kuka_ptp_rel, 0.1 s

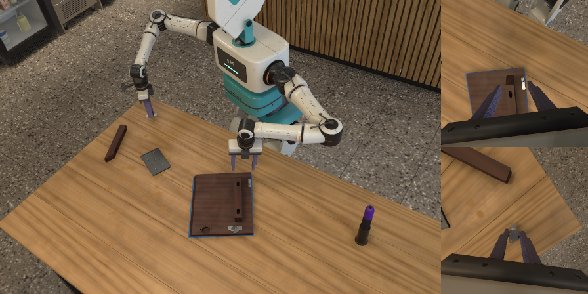R joints 103 64 -121 103 -87 69 66, 438 -351 47, 0 3 -100, -50 -87 -3, 32. L joints 69 81 -70 130 -88 84 102, 336 292 115, 2 -16 -99, -81 58 -10, 73. Torso joints 319. Base. Camera 974 1223 1479, -34 -59 -74, -80 59 -10

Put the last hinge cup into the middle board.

R: PTP_REL {A1 -0.81, A2 0.21, A3 2.04, A4 -0.57, A5 4.39, A6 -0.80, A7 -5.23}
R: GRIP(21.8)
L: PTP_REL {A1 -0.68, A2 0.59, A3 0.51, A4 -1.38, A5 3.51, A6 -3.42, A7 -1.77}
L: GRIP(75.2)
